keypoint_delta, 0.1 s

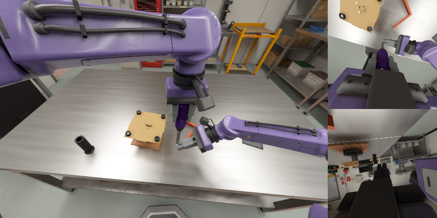R 68 466 243, -88 45 -13, 15 0 -99, 3. L 54 274 241, 0 100 0, 100 0 4, 34. Base. Head -3 45. Camera 582, 0 71 71, 100 0 0

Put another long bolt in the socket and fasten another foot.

R500500500501500495499500504 L500504499489500499509500500 B500500500 E499500
